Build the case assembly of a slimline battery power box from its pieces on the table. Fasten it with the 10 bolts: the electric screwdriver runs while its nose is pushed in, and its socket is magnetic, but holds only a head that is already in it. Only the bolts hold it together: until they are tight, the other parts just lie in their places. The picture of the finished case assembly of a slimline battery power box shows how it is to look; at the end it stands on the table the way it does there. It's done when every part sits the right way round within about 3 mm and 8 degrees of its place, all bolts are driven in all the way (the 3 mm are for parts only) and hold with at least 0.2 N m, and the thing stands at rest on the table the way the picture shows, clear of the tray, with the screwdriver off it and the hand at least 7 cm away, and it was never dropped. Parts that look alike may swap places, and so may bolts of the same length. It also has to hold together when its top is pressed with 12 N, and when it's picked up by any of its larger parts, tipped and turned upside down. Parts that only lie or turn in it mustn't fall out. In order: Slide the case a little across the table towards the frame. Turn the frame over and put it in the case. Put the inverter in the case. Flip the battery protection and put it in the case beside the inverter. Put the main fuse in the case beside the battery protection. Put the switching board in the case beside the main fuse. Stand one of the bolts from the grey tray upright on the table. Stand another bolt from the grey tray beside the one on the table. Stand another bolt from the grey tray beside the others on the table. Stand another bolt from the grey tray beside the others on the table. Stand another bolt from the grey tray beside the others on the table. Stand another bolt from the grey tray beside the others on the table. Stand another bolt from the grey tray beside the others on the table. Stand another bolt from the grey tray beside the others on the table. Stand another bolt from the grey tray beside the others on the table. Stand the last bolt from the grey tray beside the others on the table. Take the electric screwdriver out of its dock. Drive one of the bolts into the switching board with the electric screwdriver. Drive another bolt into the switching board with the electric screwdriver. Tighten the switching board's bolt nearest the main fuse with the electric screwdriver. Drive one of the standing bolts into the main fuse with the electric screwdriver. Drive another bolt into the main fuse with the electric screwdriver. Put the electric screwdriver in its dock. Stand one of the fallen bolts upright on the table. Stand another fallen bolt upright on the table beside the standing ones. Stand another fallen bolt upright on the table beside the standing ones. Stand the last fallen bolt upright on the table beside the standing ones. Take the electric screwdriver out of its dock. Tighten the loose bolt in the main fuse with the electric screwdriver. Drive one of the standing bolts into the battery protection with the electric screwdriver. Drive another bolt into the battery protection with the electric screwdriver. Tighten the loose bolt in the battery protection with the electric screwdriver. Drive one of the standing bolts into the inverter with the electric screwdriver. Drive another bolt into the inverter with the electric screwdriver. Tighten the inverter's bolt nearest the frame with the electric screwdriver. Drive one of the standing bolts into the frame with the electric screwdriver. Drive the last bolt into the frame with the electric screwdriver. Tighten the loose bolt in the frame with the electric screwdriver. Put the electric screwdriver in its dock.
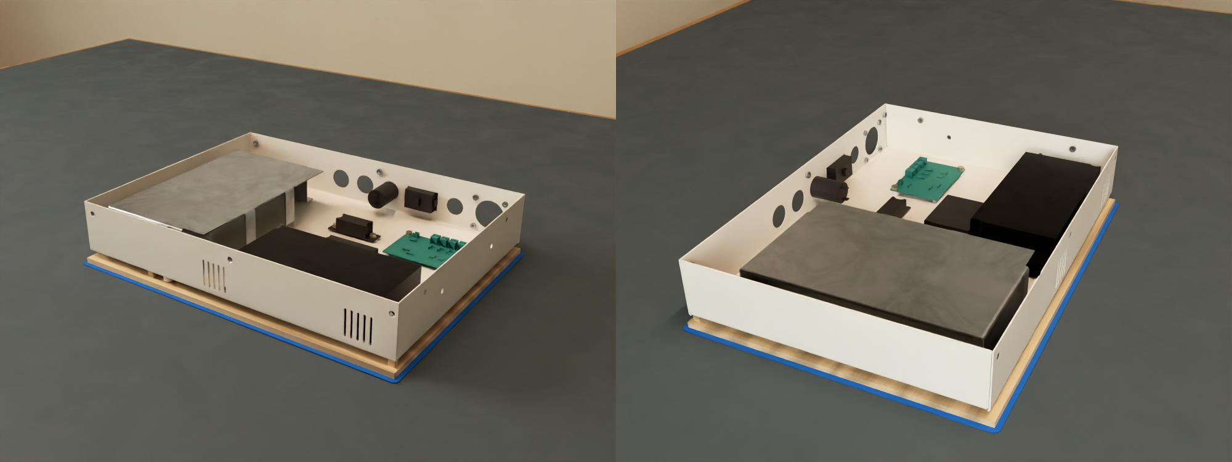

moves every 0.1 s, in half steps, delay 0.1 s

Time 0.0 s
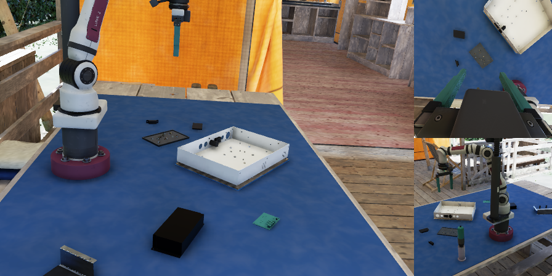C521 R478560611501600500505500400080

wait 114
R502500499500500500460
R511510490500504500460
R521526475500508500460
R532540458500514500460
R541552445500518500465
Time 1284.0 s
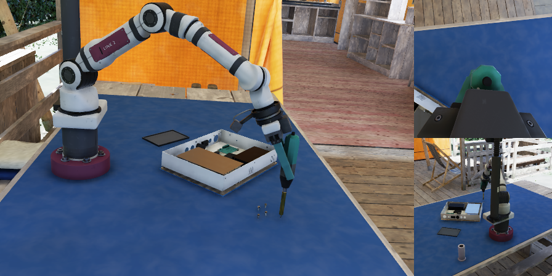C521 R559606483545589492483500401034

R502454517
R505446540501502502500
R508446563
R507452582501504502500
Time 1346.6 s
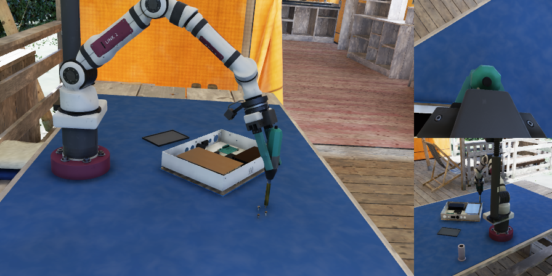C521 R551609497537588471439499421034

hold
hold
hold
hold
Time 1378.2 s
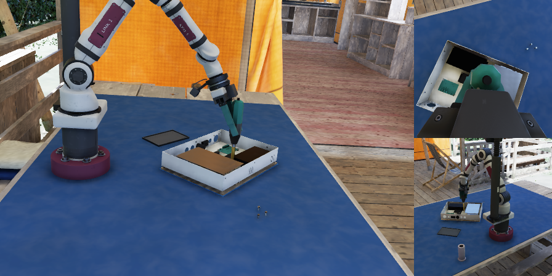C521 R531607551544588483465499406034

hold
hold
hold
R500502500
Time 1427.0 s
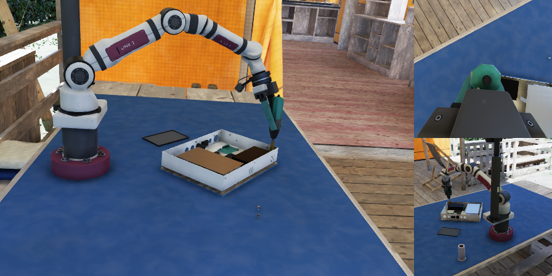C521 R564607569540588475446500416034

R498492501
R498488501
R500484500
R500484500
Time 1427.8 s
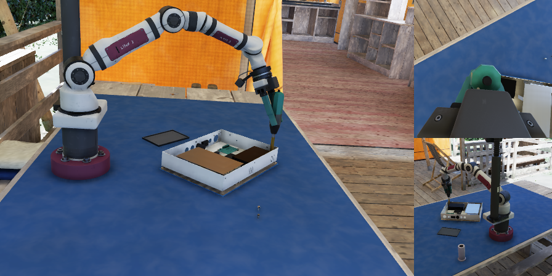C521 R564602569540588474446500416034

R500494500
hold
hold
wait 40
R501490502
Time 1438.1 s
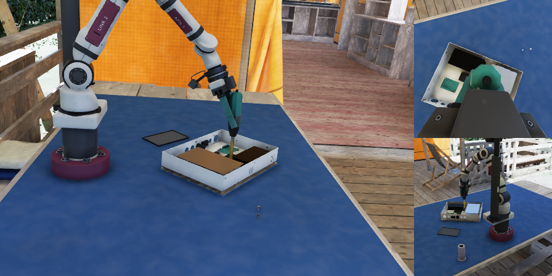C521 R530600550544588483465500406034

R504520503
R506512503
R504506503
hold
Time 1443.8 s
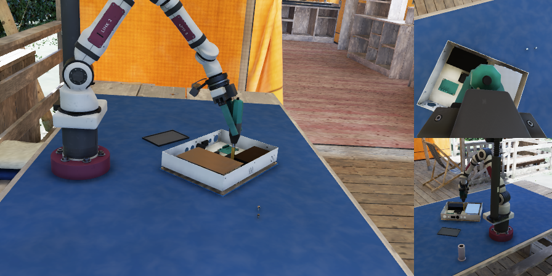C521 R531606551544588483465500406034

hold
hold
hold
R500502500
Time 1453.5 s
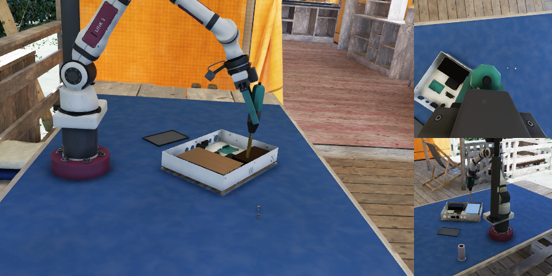C521 R542589526542591495486500401034

R521516406498478496500
R517522403497478495500
R513530403499480494500
R505538414499484494500
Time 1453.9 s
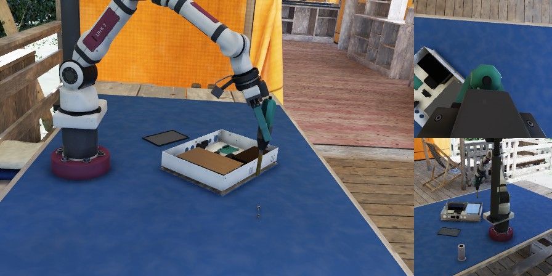C521 R547594506543590503504501400034

R499544433497488495500
R498540461496492497500
R496530484
R497518495
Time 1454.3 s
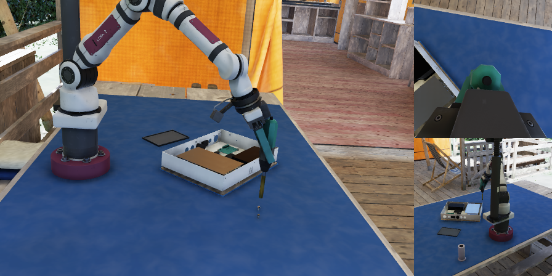C521 R547602494546589506512500401034

R498506501500500500500
hold
R500498500
hold
hold
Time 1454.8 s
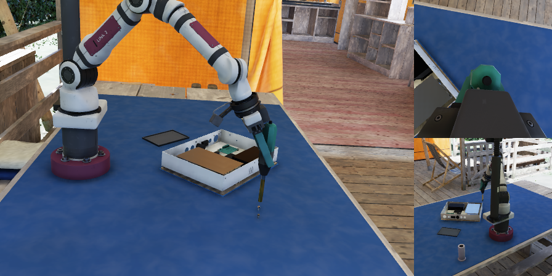C521 R547604494546589506512500401034

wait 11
R500500500
R498512501
R498520501
R498512501
hold
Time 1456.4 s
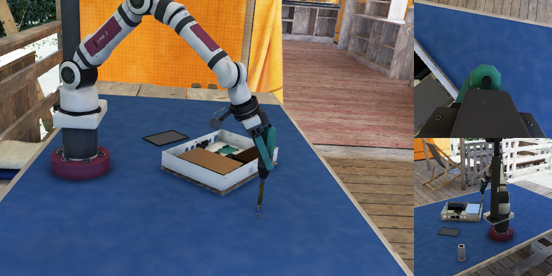C521 R547607494546589506512500401034

hold
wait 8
R500500500
R500504500
R500504500
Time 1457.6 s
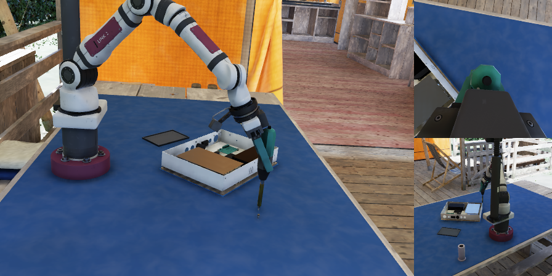C521 R547608494546589506512500401034

hold
hold
R498498501
hold
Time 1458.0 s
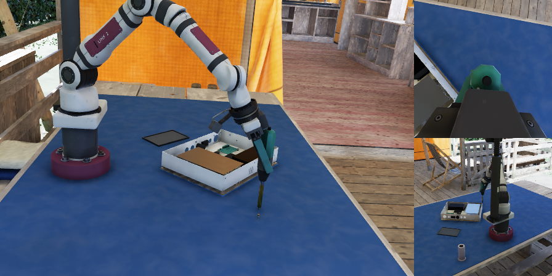C521 R547608494546589506512500401034

hold
R500498500
hold
hold
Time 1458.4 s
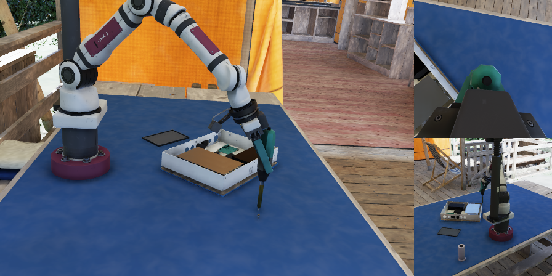C521 R547608494546589506512500401034

hold
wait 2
R500500500
hold
hold
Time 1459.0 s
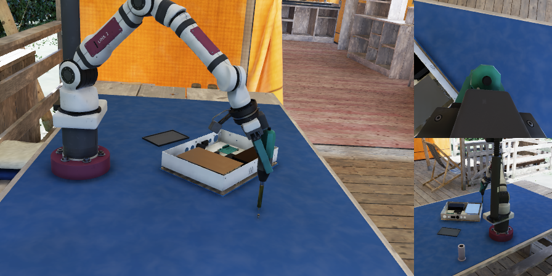C521 R547609494546589506513500401034

hold
hold
hold
hold
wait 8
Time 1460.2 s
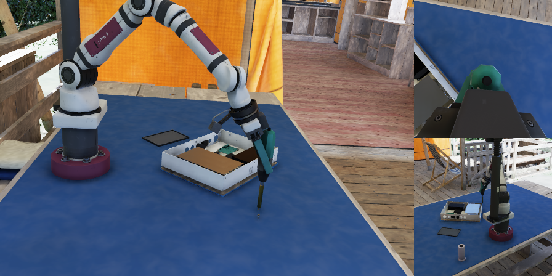C521 R547609494546589506512500401034

hold
hold
hold
hold
hold
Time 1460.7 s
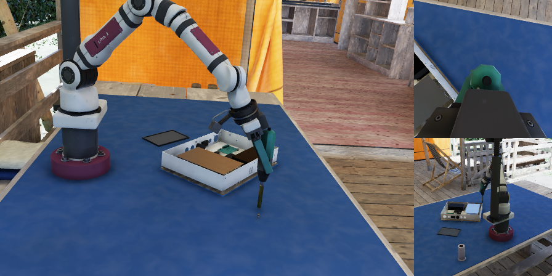C521 R547609494546589506512500401034

hold
hold
hold
hold
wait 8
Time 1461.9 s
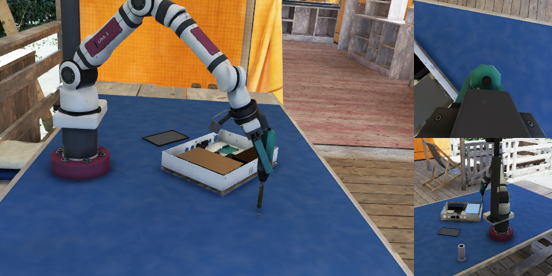C521 R547609494546589506512500401034

hold
hold
hold
hold
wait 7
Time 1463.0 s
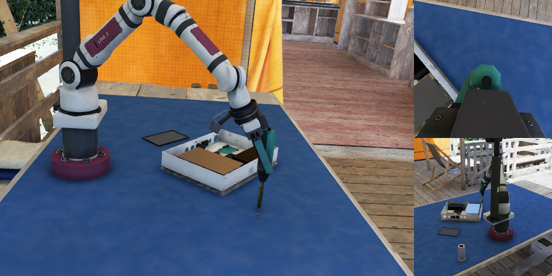C521 R547609494546589506512500401034

R500496500
R500492500
R500486500
R500480500
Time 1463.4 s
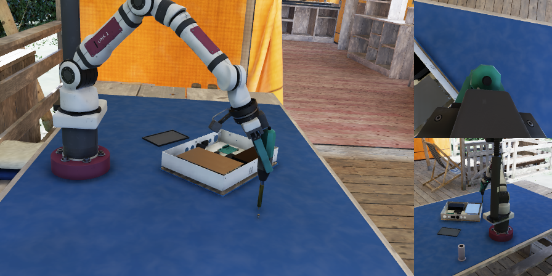C521 R547607494546589506512500401034

R499474503500502500500
R496460509501504502500
R490448519503510505500
R484442538505522509500
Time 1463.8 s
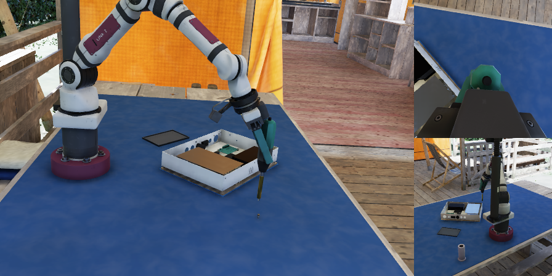C521 R546601495545589505510501400034

R478444557506532512500
R469452561506538515500
R463460562506540515500
R456468563505542513500
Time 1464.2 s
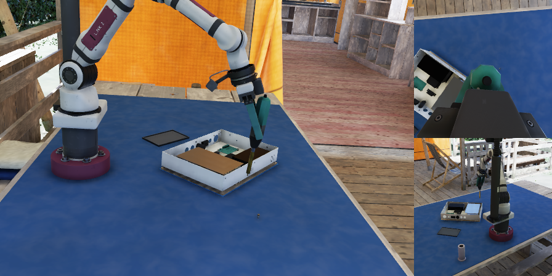C521 R539589508535594496480504402034

R449474563502544512500
R445478563499546512500
R438482562498546510500
R429486559497546506500
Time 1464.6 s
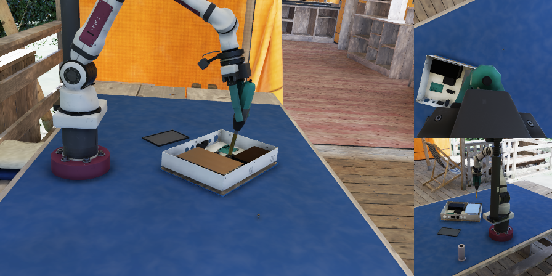C521 R529584520527595486452501412034

R424490558496548505500
R420492555495548503500
R418496554491548500500
R417500552489546497500
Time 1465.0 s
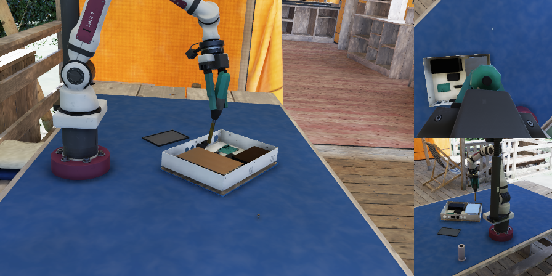C521 R510582534518594471421496438034

R415504549488546495500
R413512545490544494500
R418524541491540491500
R431538532492532493500
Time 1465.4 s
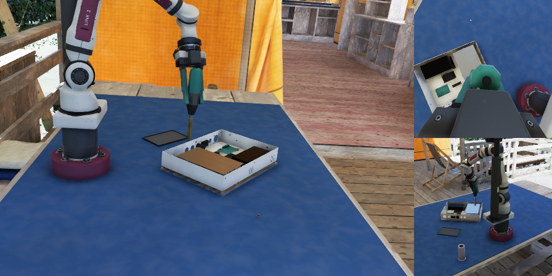C521 R492585544514589458406499467034

R449544522493522495500
R471538513497512499500
R488526504
R497512499
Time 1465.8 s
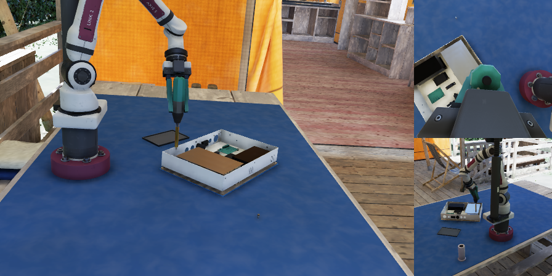C521 R485593547512588454403501477034

hold
hold
hold
hold
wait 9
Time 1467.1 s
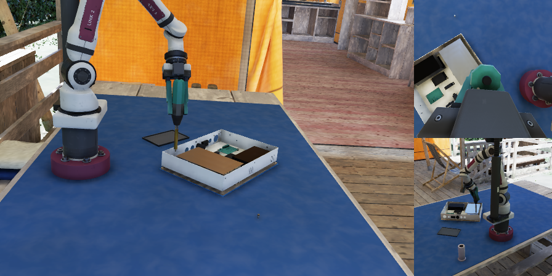C521 R485594547512588454403501477034

hold
hold
hold
hold
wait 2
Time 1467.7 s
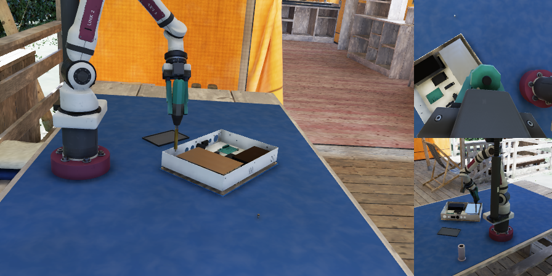C521 R485594547512588454403501477034

hold
hold
hold
hold
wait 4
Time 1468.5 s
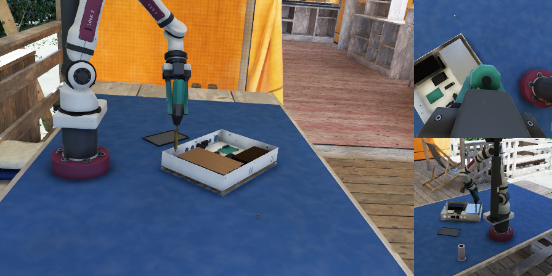C521 R485594547512588454403501477034

hold
hold
hold
hold
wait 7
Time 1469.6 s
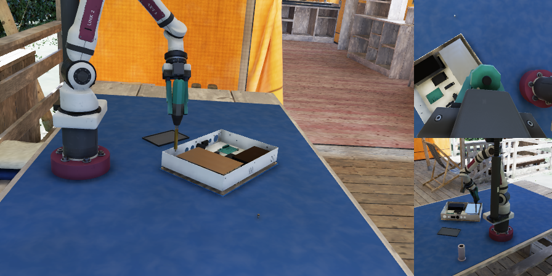C521 R485594547512588454403501477034

hold
hold
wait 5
R500506500
R499518498
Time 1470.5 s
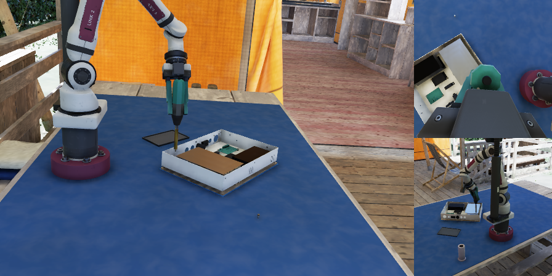C521 R485594547512588454403501477034

R499524498
R498526501
R498522501
R500514500
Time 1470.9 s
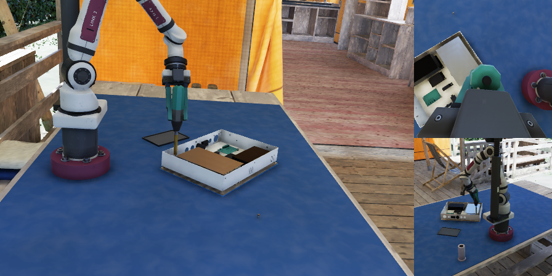C521 R485599547511588454403500477034

R500506500
hold
hold
hold
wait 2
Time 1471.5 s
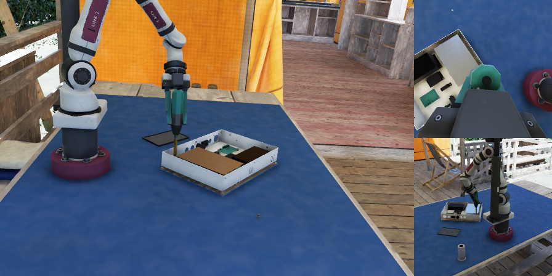C521 R485601547512588454403501477034

hold
hold
hold
hold
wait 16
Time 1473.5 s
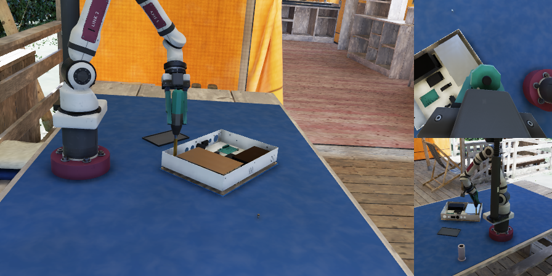C521 R485601547512588454403501477034

hold
hold
hold
hold
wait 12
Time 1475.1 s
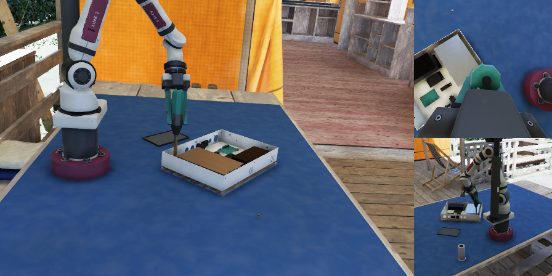C521 R485601547512588454403501477034

hold
hold
hold
hold
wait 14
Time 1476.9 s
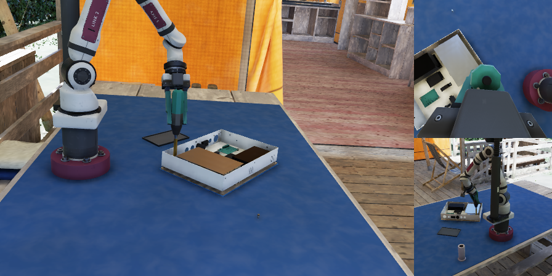C521 R485601547512588454403500477034

hold
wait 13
R504504498
R508510494
R506512495
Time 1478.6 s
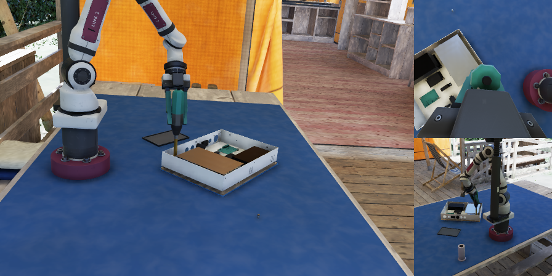C521 R485602546511588454403500477034

R504512498
R500506500
hold
hold
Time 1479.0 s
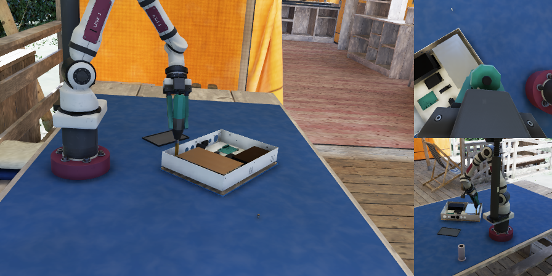C521 R486604546511588454403500477034

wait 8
R502498499
hold
hold
hold
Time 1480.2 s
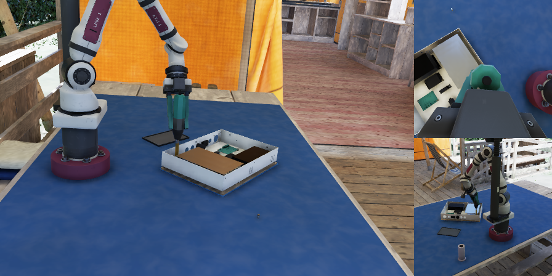C521 R486604546512588454403500477034

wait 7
R500500500
R500502500
R500502500
hold
hold
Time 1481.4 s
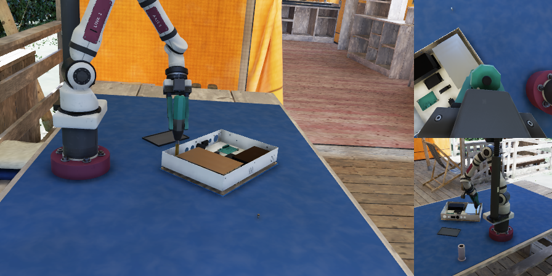C521 R486605545512588454403500477034

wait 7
R498500501
hold
R497500499
R496500497
hold
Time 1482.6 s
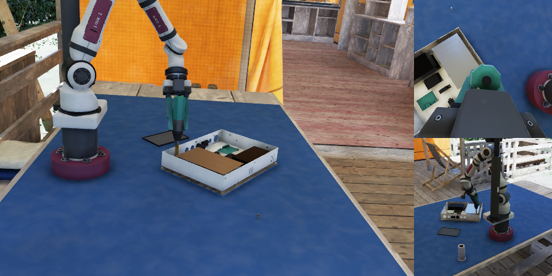C521 R486605545512588454403501476034

hold
R501500502
R501502502
hold
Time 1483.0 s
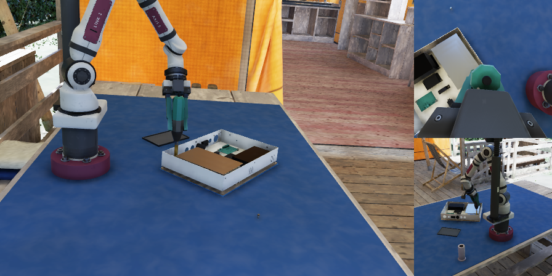C521 R486606545512588454403500477034

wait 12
R501500502
R503498501
R503500501
R503500501
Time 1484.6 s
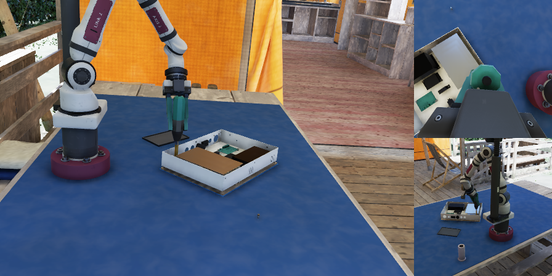C521 R486606545511588454403500477034

hold
R501500502
R500500500
R499500498
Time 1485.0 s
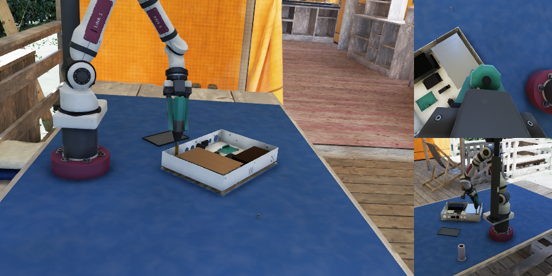C521 R486606546511588454403500477034

hold
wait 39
R500502500
R500504500
R500506500
